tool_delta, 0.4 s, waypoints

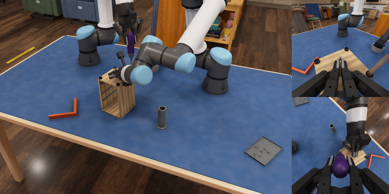R -67 470 1072, 14 94 -32, -92 1 -40, 31. L -132 620 1037, -43 42 80, 88 0 48, 2. Camera 845, 0 59 81, 100 0 0

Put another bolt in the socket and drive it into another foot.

R498500506500500500490 L496500502500499500499
